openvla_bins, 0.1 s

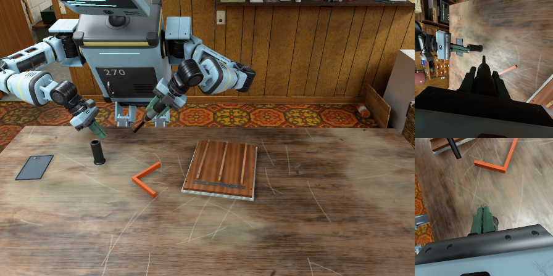R -407 -10 1247, 52 73 44, -20 60 -77, 2. L -194 -98 1176, -66 58 48, 74 58 33, 36. Base. Camera 1587, 0 -83 -56

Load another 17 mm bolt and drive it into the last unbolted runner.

141 126 130 126 126 123 1 123 128 130 127 127 129 0 128 128 128
